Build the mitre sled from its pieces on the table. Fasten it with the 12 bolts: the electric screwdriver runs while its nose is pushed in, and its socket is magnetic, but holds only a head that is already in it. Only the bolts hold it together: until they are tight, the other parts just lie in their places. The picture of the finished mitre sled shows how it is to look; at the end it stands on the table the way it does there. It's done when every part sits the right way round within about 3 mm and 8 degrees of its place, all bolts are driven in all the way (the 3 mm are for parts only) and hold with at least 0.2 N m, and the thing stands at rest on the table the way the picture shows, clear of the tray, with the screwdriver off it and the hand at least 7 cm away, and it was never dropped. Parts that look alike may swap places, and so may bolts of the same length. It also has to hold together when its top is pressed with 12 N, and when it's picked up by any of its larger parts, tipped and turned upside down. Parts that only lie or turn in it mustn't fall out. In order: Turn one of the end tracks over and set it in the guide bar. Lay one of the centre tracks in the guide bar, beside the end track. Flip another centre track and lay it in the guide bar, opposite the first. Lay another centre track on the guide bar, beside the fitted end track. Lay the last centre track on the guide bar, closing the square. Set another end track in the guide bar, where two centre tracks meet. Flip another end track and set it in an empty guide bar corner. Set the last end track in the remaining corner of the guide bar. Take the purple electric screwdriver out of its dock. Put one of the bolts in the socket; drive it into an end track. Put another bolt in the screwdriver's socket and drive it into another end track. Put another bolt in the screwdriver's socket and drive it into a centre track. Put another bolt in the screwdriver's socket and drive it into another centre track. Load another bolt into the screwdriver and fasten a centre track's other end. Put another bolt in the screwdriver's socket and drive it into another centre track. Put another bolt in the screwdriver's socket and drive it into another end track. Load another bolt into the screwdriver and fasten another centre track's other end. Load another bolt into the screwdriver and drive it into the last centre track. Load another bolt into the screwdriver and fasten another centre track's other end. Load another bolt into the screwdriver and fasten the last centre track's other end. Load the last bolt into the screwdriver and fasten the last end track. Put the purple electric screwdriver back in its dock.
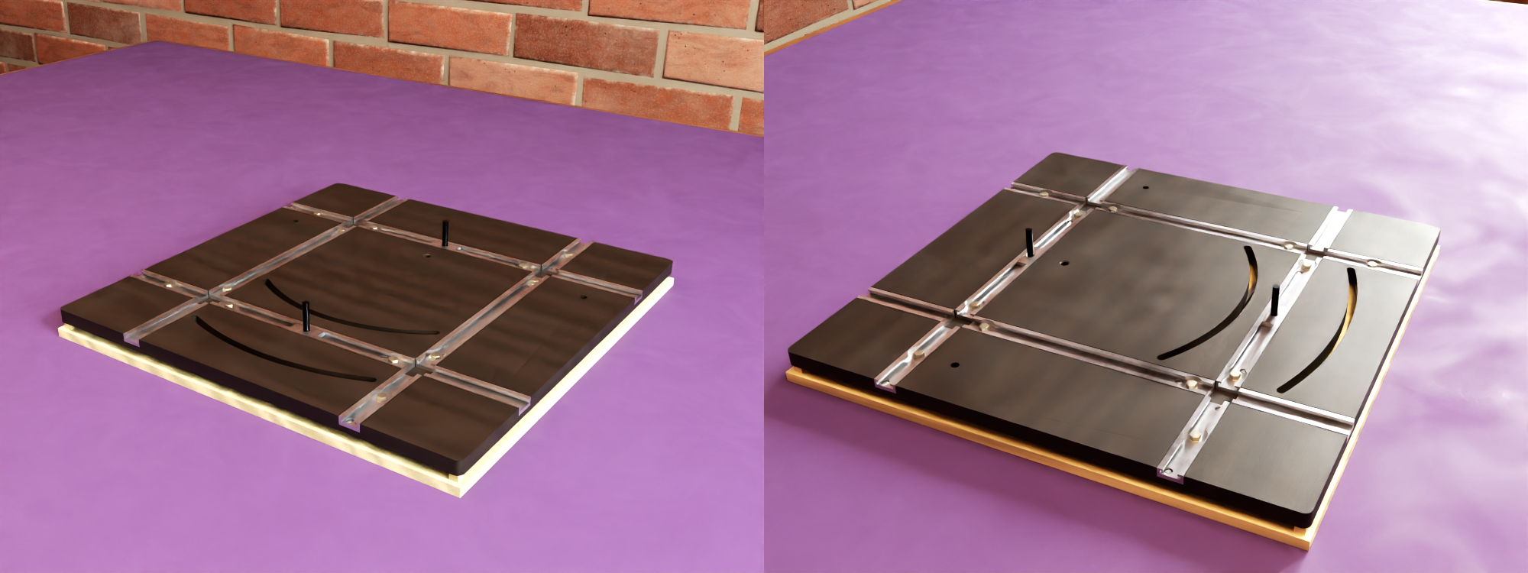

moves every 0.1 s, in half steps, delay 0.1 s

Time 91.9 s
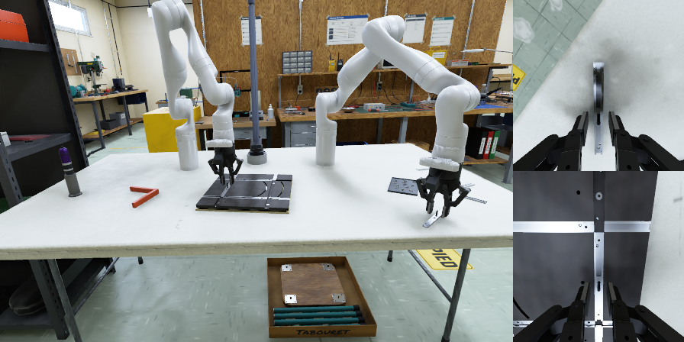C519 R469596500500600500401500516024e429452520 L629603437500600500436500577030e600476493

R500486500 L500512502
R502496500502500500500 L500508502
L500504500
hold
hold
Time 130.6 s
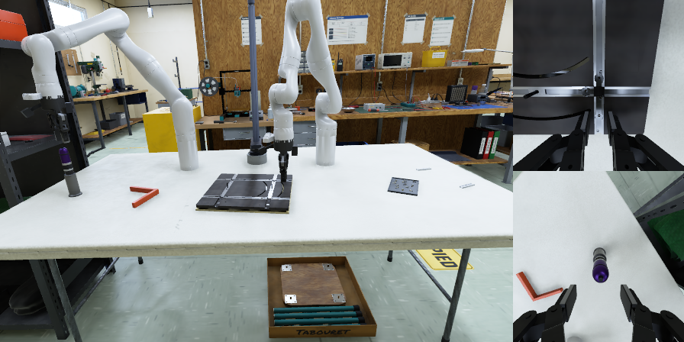C519 R317552510500600500422499563062e358448573 L523600512500600501516499599024e544447534

L500480500
L500480498
L500488498
L500496502500500500500
hold
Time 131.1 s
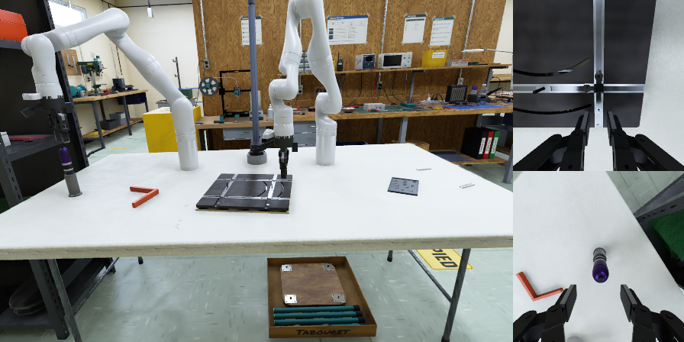C519 R317552510500600500422499563062e358448573 L523596512500600501516499599024e546445537

hold
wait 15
L502498500500500500506
L508488501
L520476504
L545472510e537476531
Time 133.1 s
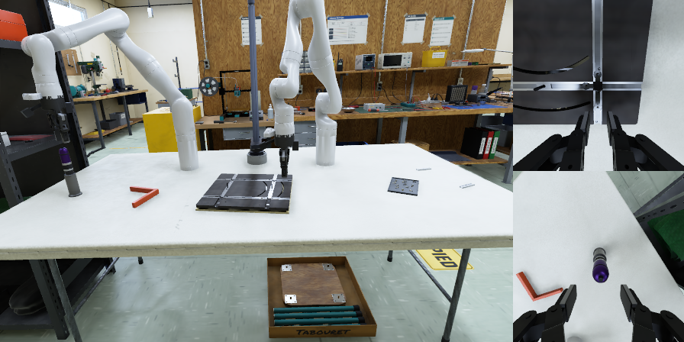C519 R317552510500600500422499563062e358448572 L524594513500600500516500599030e547444538

L569476514500498500500
L590484517500494500500
L600492520500492500500
L604498522500492500500
L604498520500492500500
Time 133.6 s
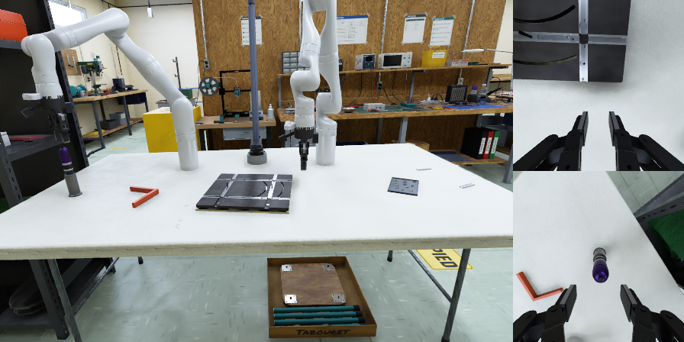C519 R317552510500600500422500563062e358448573 L546590517499600500512500599030e561438544

L604498520500490498500
L598500520500490498500
L573500514500492498500
L547500508
L535500505500496498500
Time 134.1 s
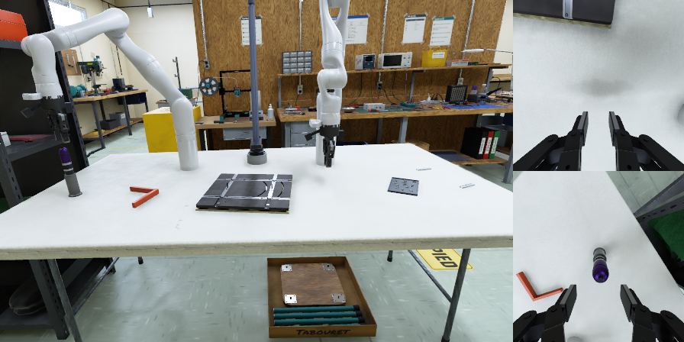C519 R317552510500600500422500563062e358448573 L569589522499600500504500600030e575435548

L535500505
L535498505502496498500
L533498505e536500503
L531500506500498500500e554500502
L528502504500496500500e558502503
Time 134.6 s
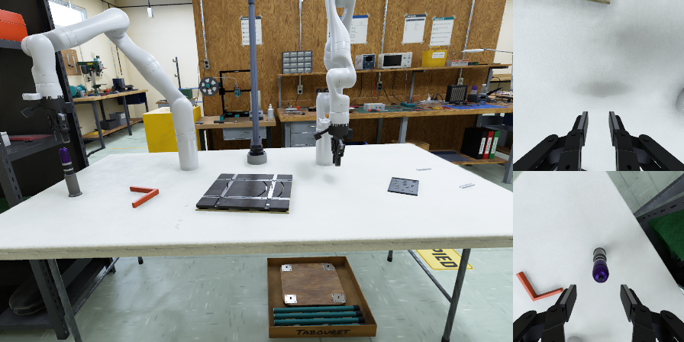C519 R317552510500600500422500563062e358448572 L578589523500600500501499600030e581435549

L529502506e556504503
L528500504500498500500e553504508
L528500504500498500500e547504510
L528500504500496500500
L528502504e529502510
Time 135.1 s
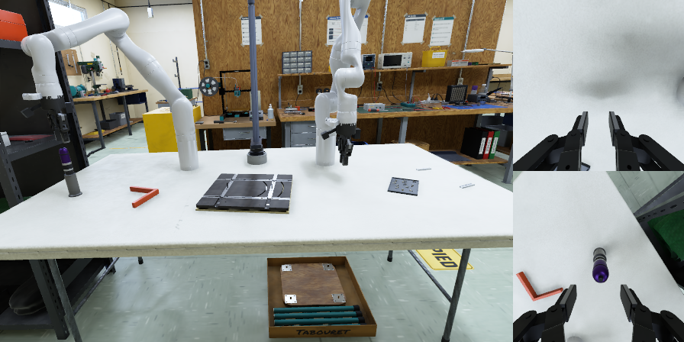C519 R317552510500600500422500563062e358448573 L585589524500600500499500600030e595436551

L545502508500496500500
L576500516500492500500
L596500520500490500500
L602500520500490500500
L604500520500490498500
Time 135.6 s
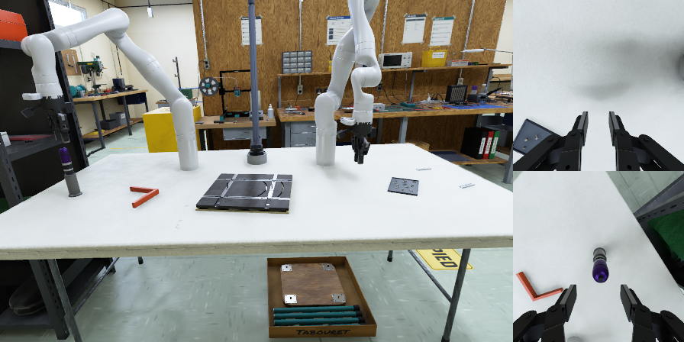C519 R317552510500600500422500563062e358448573 L603589528499600500493500600030e605437557

L606500521500490498500
L606500521500490498500
L604500522500490498500
L604500522502490498500
L606500519502490498500
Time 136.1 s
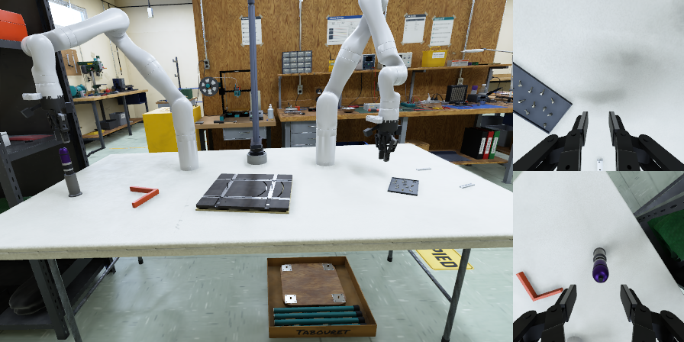C519 R317552510500600500422500563062e358448573 L631589533500600500484500599030e617439567

L606500517500490498500
L604500518500490500500
L604502518500490500500
L604506520500490498500
L596516520
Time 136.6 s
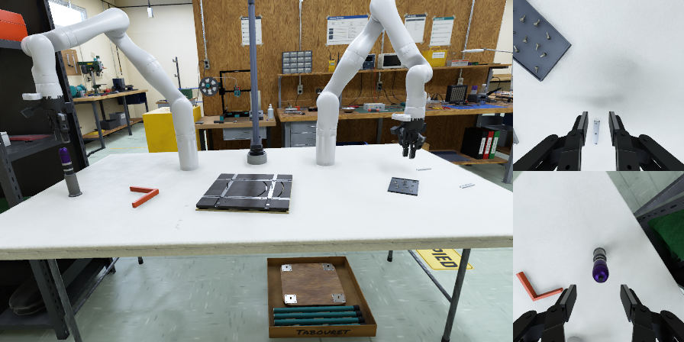C519 R317552510500600500422500563062e358448573 L660590538500600499475500597030e630445574

L582526515502496500500
L559532511
L535528505
L516522503500500498500
L506514500
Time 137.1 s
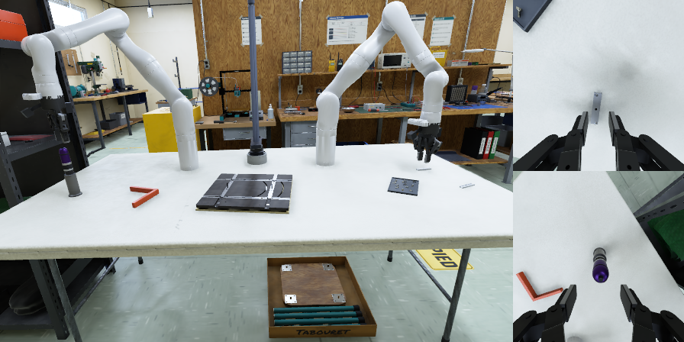C519 R317552510500600500422500563062e358448572 L676596542499600500472500596030e643453576

L502508500
L500504500
L500502500
hold
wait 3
L502500500
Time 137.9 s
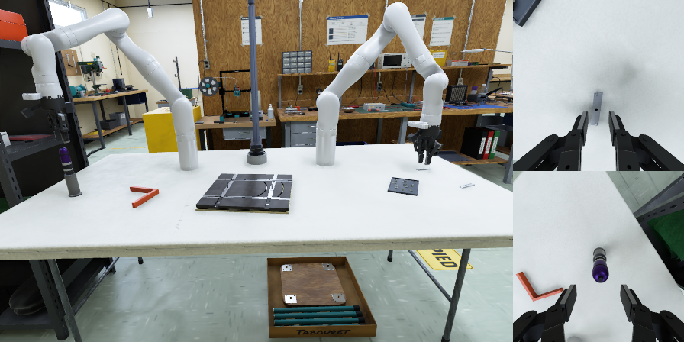C519 R317552510500600500422499563062e358448573 L677598542500600500472500596030e645455576

hold
hold
hold
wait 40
R500492500500500500468 L494506498500504500500
R502478500 L486516495500514500500
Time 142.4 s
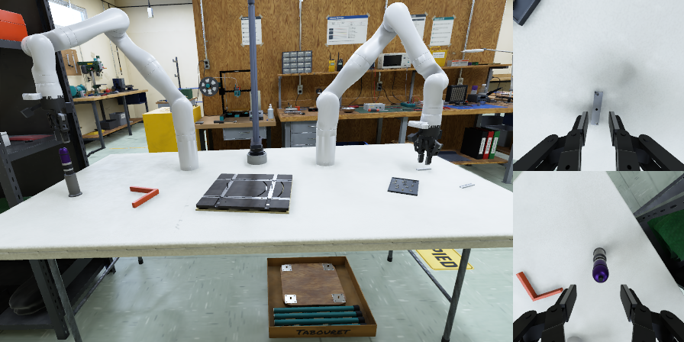C519 R317552510500600500422499563062e358448573 L677598542500600500472500596030e645455576

R516462497e509494511 L481524491500518500500
R540454493e512492521 L485524491500516500500
R565460489502502496500e512492521 L492520497500510500500
R587472487501504490500 L496514500
R601486486501510482500 L500508500
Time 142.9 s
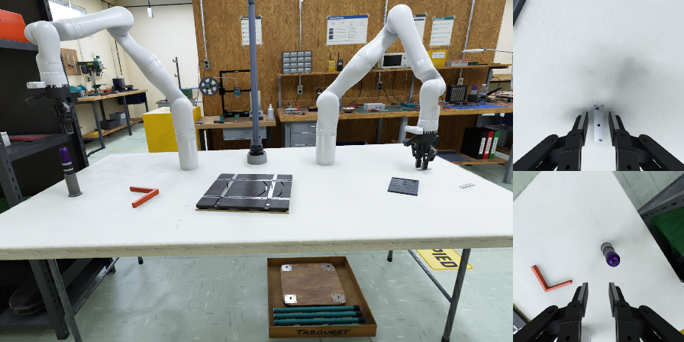C519 R325543508500600500423500564030e361446576 L674603540500600500484500599030e647457574

R607490483502514474500e506496498 L500506500
R607496483501518468500 L500502500500500500479
R609498485503518466500 L500500500
R609498485505518463500
R609498483505518463500
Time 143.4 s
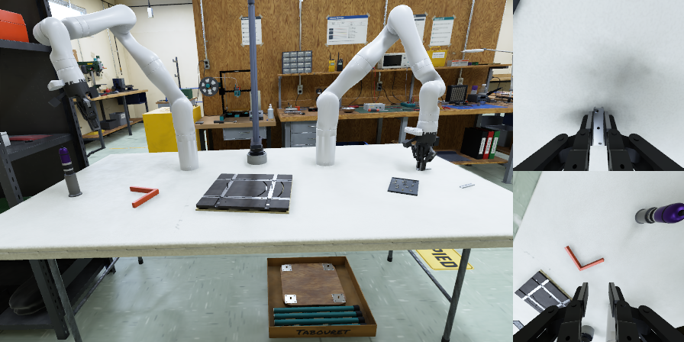C519 R355540504525597500435517574030e363444576 L673605540500600500484500599013e648458573

R609498485507520463500
R611494483507518463500 L500500500500500500495
R607494483509518463500
R607494483509516463500
R607494483509516463500
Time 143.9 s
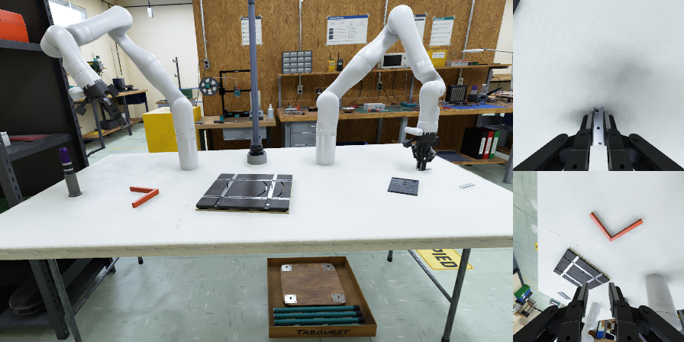C519 R384539500554584500456528585030e360446573 L673605540500600500484500599013e648458573

R607494481511516463500
R607494481513516463500
R609492481513514463500
R609492483513512463500
R607494483513512463500
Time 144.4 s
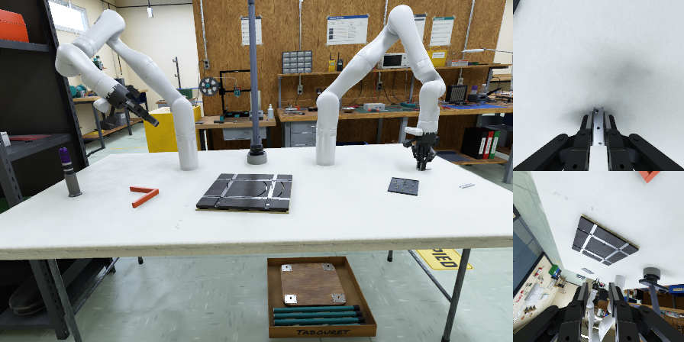C519 R413537495578563500477528593030e354451567 L673605540500600500484500599013e648458573

R605494483515512463500
R605494483517512464500
R605494483517510464500
R605494483517508464500
R605494483517508464500
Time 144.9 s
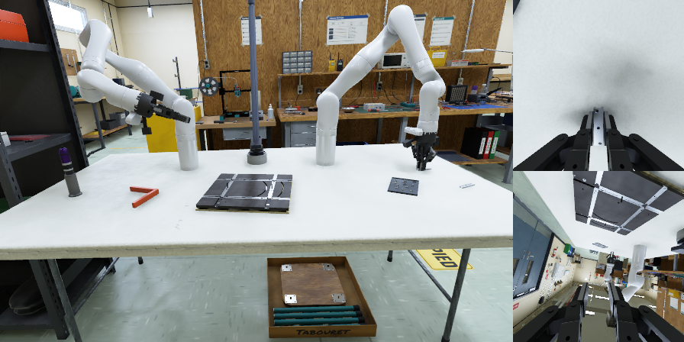C519 R438535491593538500492519598030e345461554 L673605540500600500484500599013e648458573

R605492485517508464500
R603492486517506466500
R603494488516504469500e482598403
R600498490514504475500
R588498491509502483500
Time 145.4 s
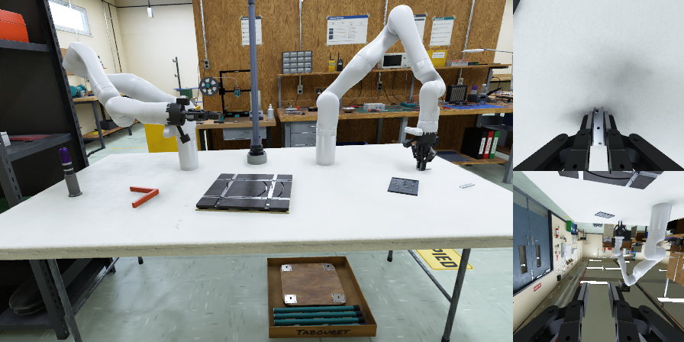C519 R469533487600505500500503600030e338483531 L673605540500600500484500599013e648458573

R568498494503502492500
R546500496
R528502498
R516504499
R510502499
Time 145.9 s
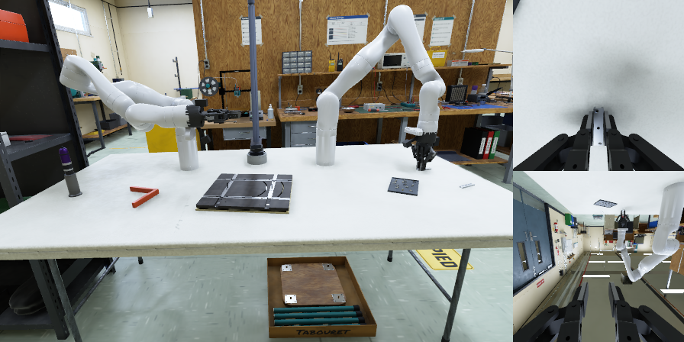C519 R483533486600500499501501600030e340495517 L673605540500600500484500599013e648458573

R506502500
hold
R502502500
hold
hold
hold
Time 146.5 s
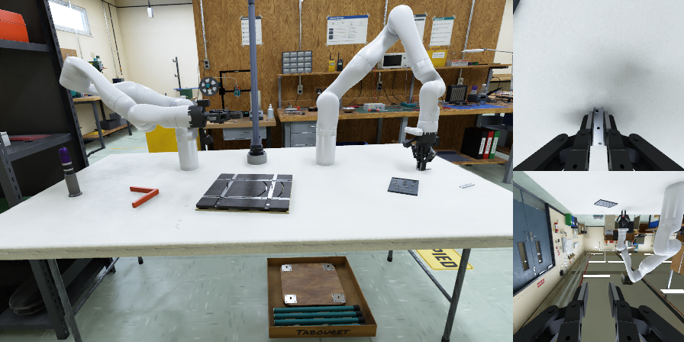C519 R484533486600500499501501600030e341496516 L673605540500600500484500599013e648458573

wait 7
L500494500
L500478500
L498456500
L494432498
L477422492500500502500
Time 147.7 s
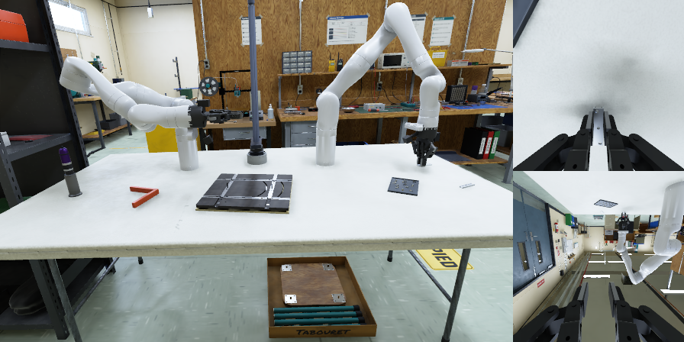C519 R484533486600500499501501600030e341496516 L673598540500600500484500599013e645455575

L450424482501500508500
L424438476501502516500
L409450469500502522500
L399460466500502528500
L397464464500504530500
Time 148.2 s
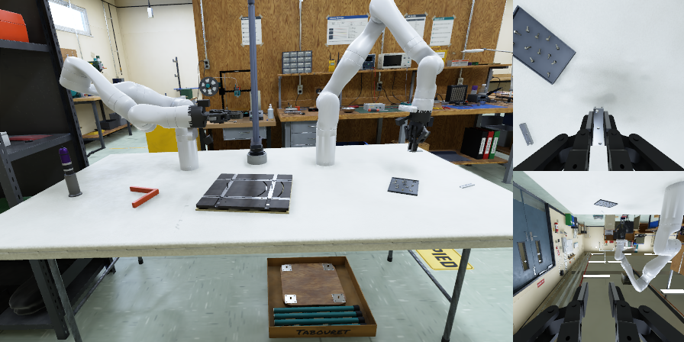C519 R484533486600500499501501600030e341496516 L659582535492600500485499599013e631445578

L397466464499504532500
L397468466499504532500
L399468466499504532500
L397466464501502532500
L395464464501502534500e522512494
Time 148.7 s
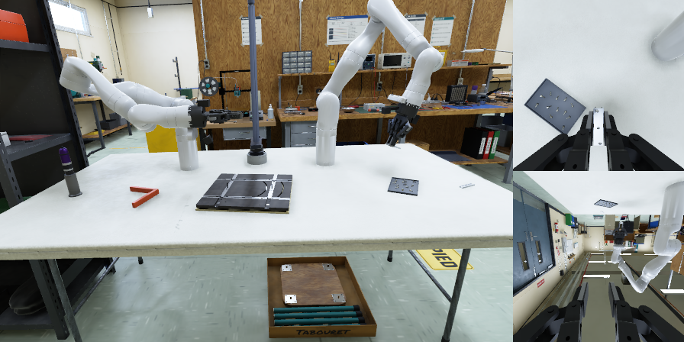C519 R484533486600500499501501600030e341496516 L629572526464593501490495599013e630445577

L395464464499504532500
L397466464499504532500
L395466464499502532500
L395466466499502532500
L395464466497502532500
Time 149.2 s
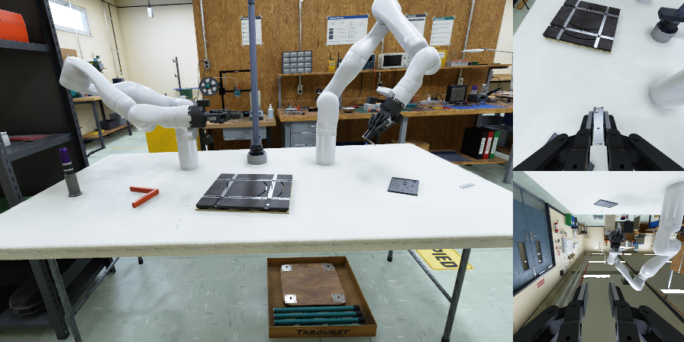C519 R484533486600500499501501600030e341496516 L601562516440580501494493600013e634447574

L395464464497502532500
L397464466499502532500
L399464466499502532500
L399464466497500532500
L399462468497500532500
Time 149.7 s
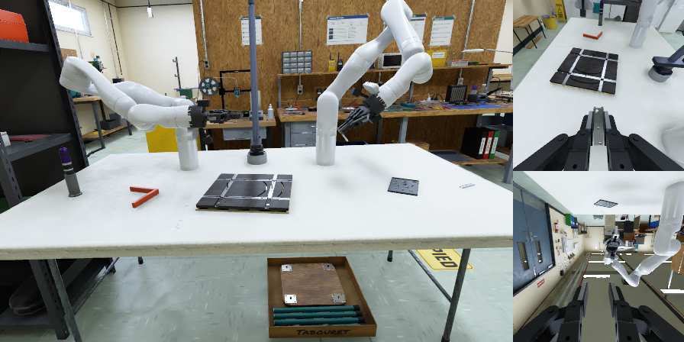C519 R484533486600500499501501600030e341496516 L574552507420560502498494600013e641452566

L399462466497500532500
L399462464497500532500
L399464466496500530500
L399464466496500530500
L399464464499500532500
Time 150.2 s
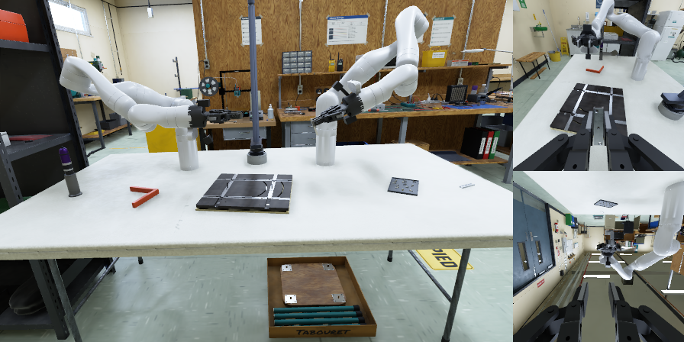C519 R484533486600500499501501600030e341496516 L547543498407537502501496600013e650463553

L401462466499500532500
L401462466496498530500
L399464466496498528500
L395468470498498526500
L398474478498498522500e488596401
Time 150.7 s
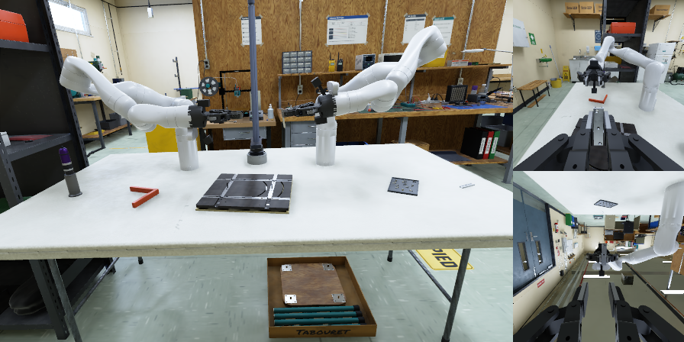C519 R484533486600500499501501600030e341496516 L520533489401511503503499600013e656484529

L403482486499498516500
L419490493501498510500
L442496497
L464500499
L478500500
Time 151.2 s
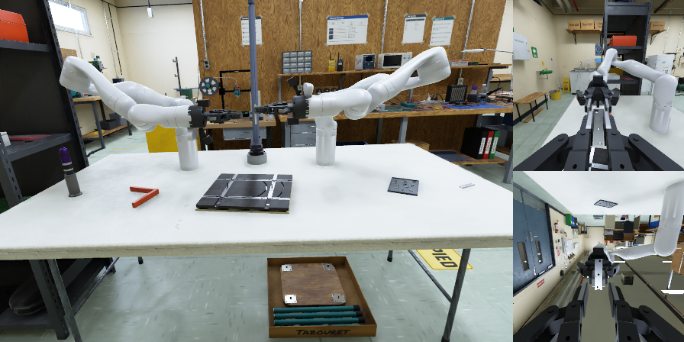C519 R484533486600500499501501600030e341496516 L500529486400501503503499600013e650502508

L488502501
L494502498
hold
hold
L500500500
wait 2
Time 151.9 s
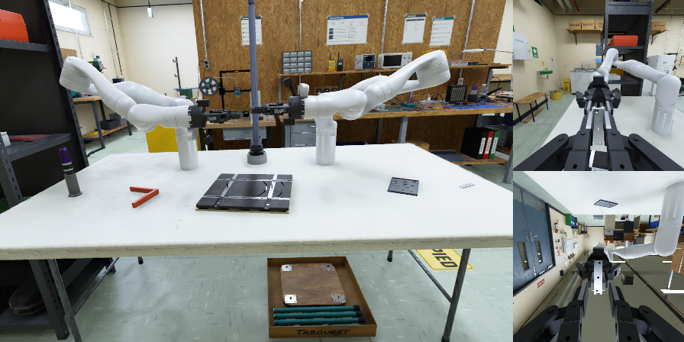C519 R484533486600500499501501600030e341496516 L497529486400501502502499600013e649505505

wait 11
R504502500
R516510499502500500500
R526516500
R528516500
R524510500
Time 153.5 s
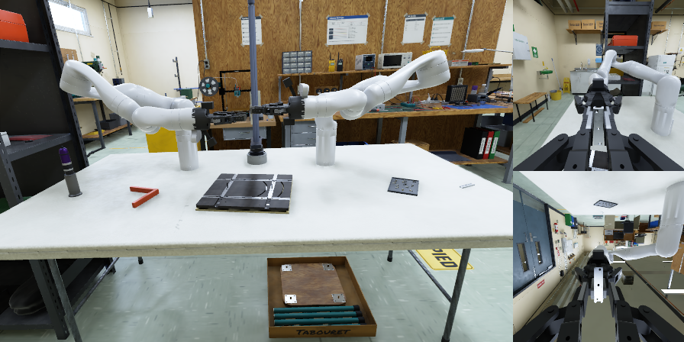C519 R488535486600500499501500600030e342499513 L497529486400501502502499600013e649505505

R518504501
R510502499
R506500500
hold
hold
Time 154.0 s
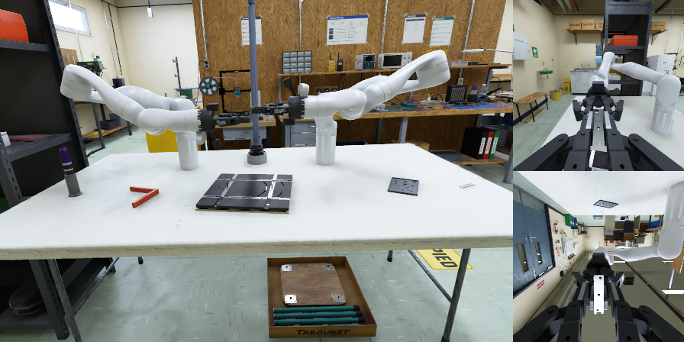C519 R491536486600500499501500600030e344503509 L497529486400501502502499600013e649505505

hold
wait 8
R500500500500500500479
hold
hold
hold
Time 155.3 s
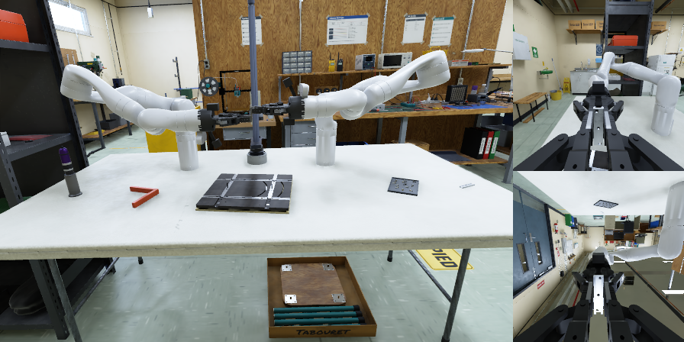C519 R491536486600500499501500600013e344503509 L497529486400501502502499600013e649505505

hold
R500500500500500500495
R500500500500500500504
hold
hold
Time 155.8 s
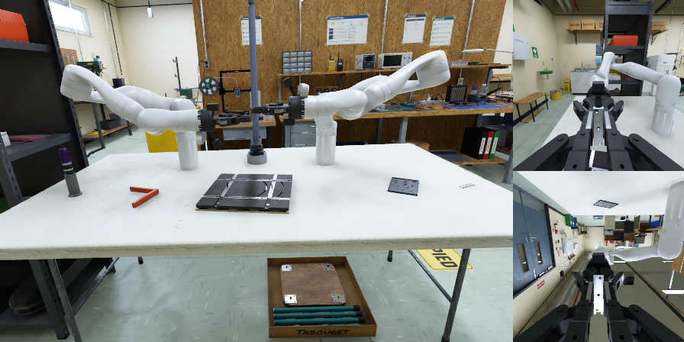C519 R491536486600500499501500600013e344503509 L497529486400501502502499600013e649505505

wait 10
L500500500500500500517
hold
hold
hold
hold
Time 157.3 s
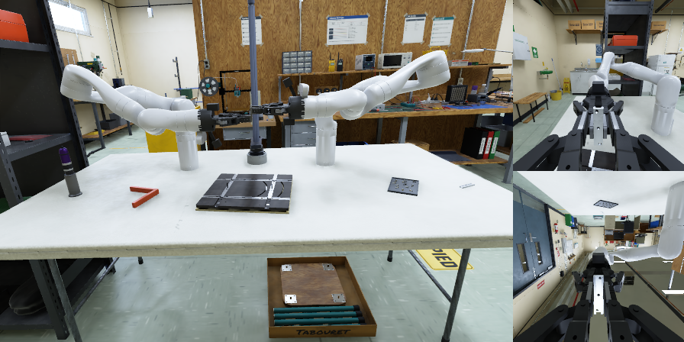C519 R491536486600500499501500600013e344503509 L497529486400501502502499600030e649505505

L510500499
L524500500
L534500497e516478529
L534500499
L526500498
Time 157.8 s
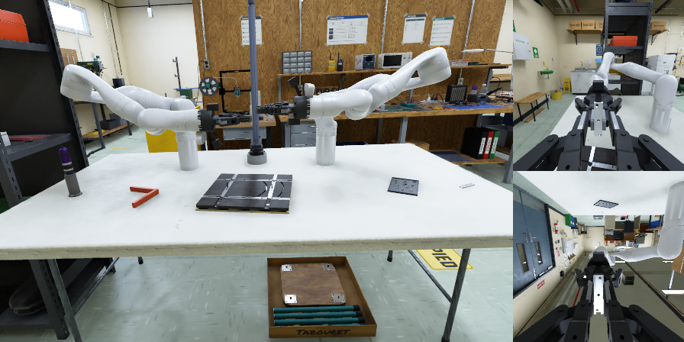C519 R491536486600500499501500600013e344503509 L502529486400501502502499600030e651502509

hold
hold
hold
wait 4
R500502500 L502500500
R494512496 L512500499
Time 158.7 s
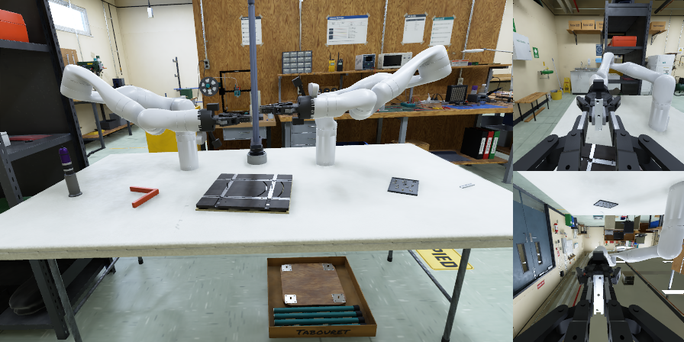C519 R491536486600500499501500600013e344503509 L505529486400501502502499600030e653501511

R487526491498500502500 L526500498
R479542484489500511500 L540500499
R476554480478498524500 L548500500
R474554480469496535500 L548504500
R476550482463492541500 L542510501e514490527
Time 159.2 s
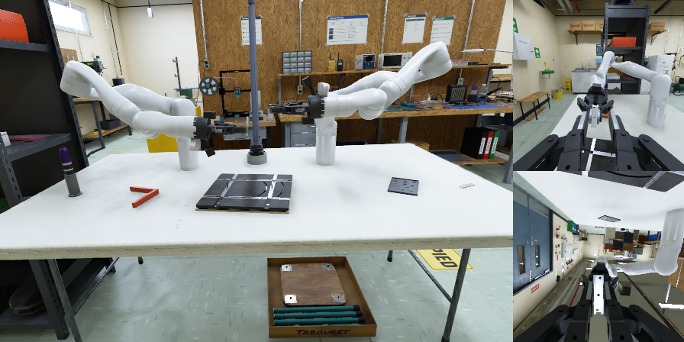C519 R487546482599511499500511599013e344500510 L514529486400501502502499600030e656498518

R477548484462490545500 L552518502500500498500
R476548482462488547500 L570526502502500494500
R476548482462484547500e588392523 L588532501503500488500
R477548484464480545500 L596534502505502482500
R475548484466476545500 L601536504506502475500
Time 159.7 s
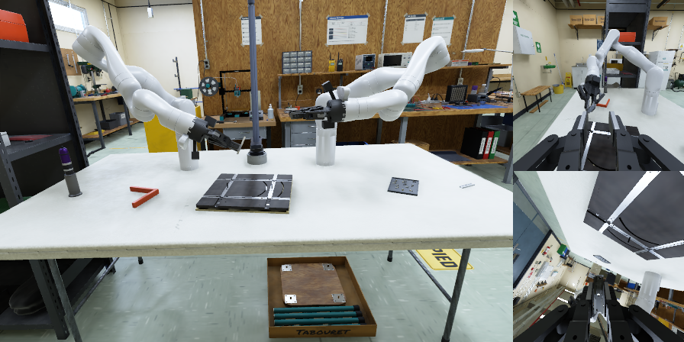C519 R481558478589546499481539590013e360473516 L530535486400505501501498600030e662492530

R475548484468474547500 L601536506506500471500
R477548484470472547500 L603536504506500469500
R476548482472472546500 L602538502507500467500
R474548482476468546500 L600538502507500467500e466440531
R475546484478466546500 L601536504507498467500
